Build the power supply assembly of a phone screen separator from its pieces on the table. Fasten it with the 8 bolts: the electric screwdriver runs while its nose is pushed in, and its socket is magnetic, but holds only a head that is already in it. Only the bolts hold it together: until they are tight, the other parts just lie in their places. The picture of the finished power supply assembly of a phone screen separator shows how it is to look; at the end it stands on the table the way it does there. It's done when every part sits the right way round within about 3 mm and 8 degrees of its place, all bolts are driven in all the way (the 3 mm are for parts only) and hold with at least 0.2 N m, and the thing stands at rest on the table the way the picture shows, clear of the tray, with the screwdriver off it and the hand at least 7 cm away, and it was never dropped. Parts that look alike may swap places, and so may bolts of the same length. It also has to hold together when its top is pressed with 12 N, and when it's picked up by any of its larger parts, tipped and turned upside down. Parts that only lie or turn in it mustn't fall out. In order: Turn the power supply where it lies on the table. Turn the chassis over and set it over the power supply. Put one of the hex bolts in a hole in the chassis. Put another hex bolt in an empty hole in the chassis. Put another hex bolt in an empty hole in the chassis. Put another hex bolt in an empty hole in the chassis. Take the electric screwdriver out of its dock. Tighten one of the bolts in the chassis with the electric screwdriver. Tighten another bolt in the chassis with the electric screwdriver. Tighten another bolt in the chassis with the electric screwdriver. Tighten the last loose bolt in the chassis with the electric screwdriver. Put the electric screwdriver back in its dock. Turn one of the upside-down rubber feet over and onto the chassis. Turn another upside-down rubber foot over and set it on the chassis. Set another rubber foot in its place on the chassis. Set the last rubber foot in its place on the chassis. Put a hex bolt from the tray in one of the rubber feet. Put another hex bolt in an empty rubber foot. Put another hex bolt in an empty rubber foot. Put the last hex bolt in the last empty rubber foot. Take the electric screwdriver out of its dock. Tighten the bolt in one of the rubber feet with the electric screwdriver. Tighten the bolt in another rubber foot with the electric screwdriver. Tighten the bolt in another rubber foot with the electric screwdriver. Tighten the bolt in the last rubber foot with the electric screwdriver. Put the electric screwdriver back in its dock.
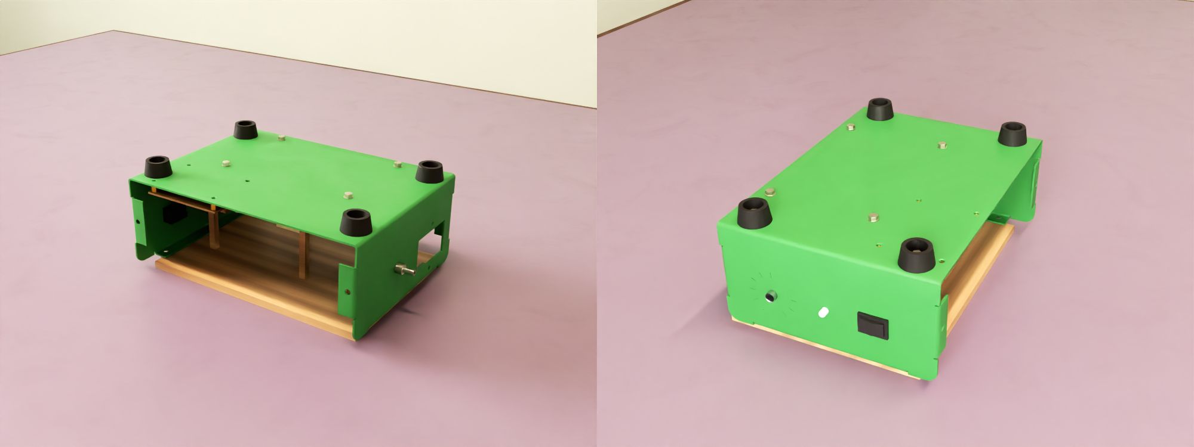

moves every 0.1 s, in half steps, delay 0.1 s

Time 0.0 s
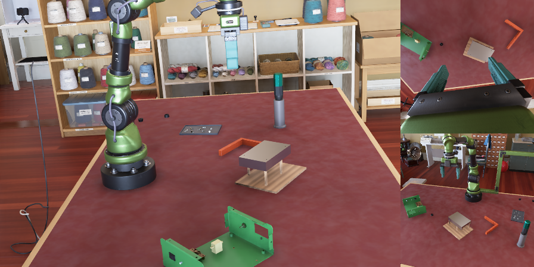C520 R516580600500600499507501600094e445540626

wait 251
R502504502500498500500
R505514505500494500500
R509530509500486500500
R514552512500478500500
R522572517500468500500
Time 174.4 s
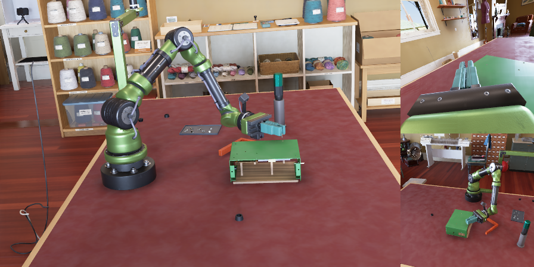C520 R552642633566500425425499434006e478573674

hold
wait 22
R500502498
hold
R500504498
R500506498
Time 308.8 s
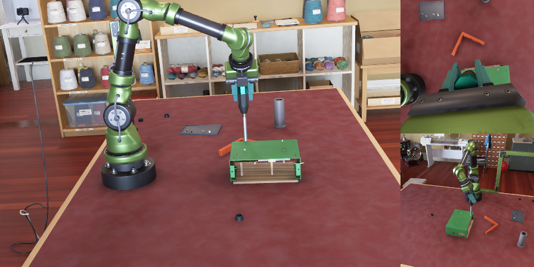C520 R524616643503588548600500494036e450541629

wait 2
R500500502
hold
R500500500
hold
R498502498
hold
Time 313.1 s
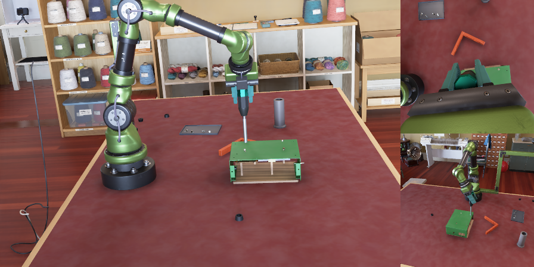C520 R524618643504587549600499494036e450541628

hold
hold
hold
R500508500
hold
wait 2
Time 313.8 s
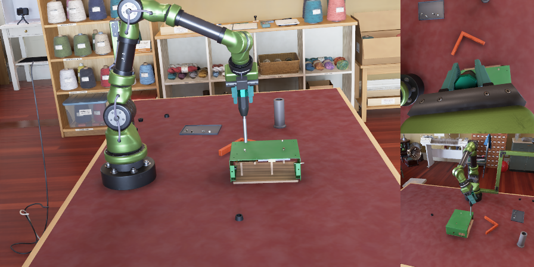C520 R524618643504587549600499494036e450541628

hold
hold
hold
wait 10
R500504500
R500500500
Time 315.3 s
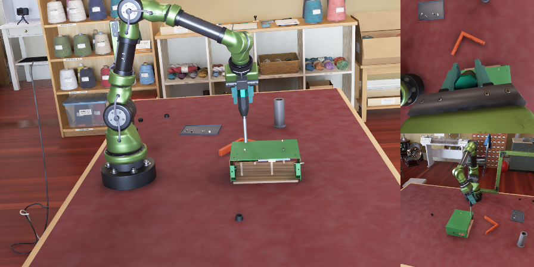C520 R524618643504587549600499494036e450541628

R498494500
R498486498
R499478492
R497470477
R496474461
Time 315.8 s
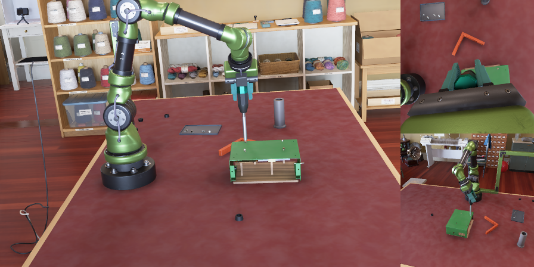C520 R524615642504587549600499494036e449541628

R494484445
R494494434
R495502439
R495504451
R497506469
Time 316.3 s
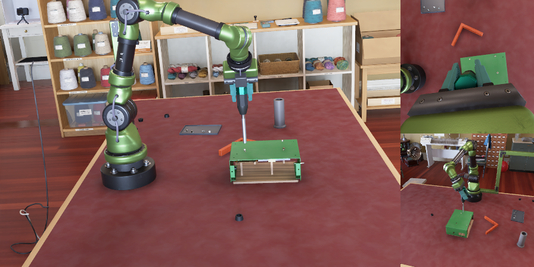C520 R522612627504587549600500494036e450541626

R500506486
R501504496
R500500498
hold
hold
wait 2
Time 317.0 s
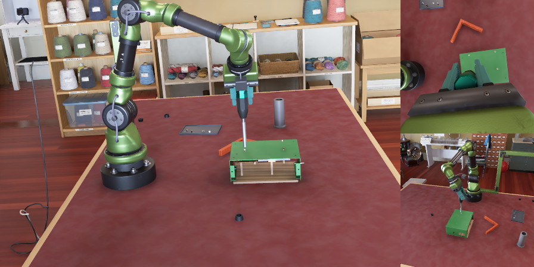C520 R522613624503587549600500494036e452542625

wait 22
R498502500
R498504502
R498506502
R498506502
R498508502
R498506500
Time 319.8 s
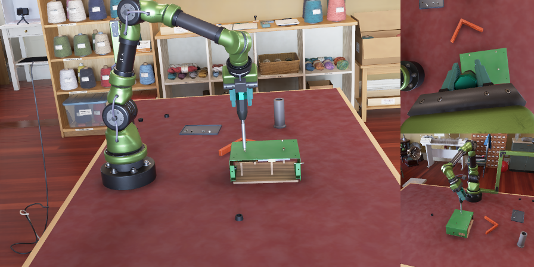C520 R522615624503587549600500494036e452542625

hold
R500502500
hold
R502502500
R502502498
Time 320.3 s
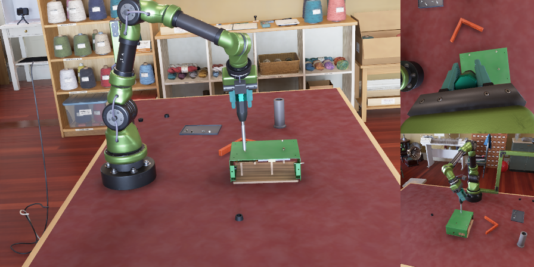C520 R522616624504587549600499494036e451542625

R502502498
R502502498
R504500501
R504500499
hold
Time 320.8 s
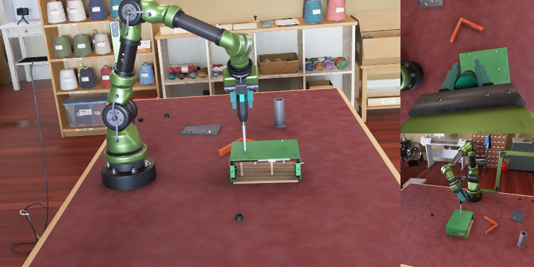C520 R522616624503587549600500494036e452542625

R502500498
hold
R502500498
hold
hold
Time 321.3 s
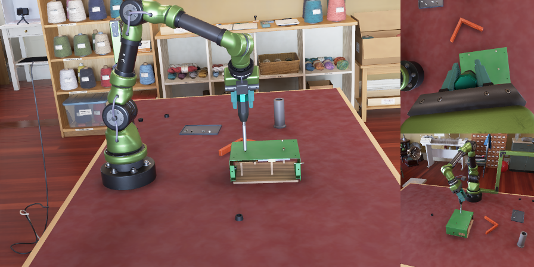C520 R523616624503587549600501494036e453542625

hold
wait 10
R500502500
R498502500
R498504500
R498506500
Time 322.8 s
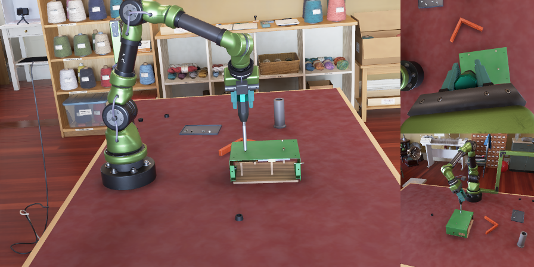C520 R522616624503587549600500494036e453542625

R500508500
R500510500
R500510500
hold
R500508500
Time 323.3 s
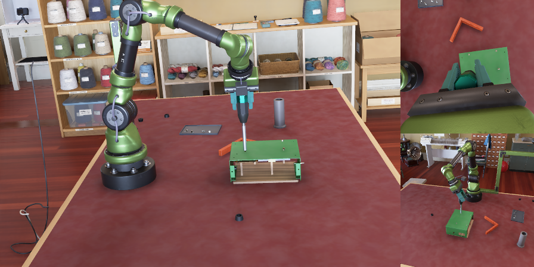C520 R522617624503587549600500494036e453542625

hold
hold
hold
hold
R500508500
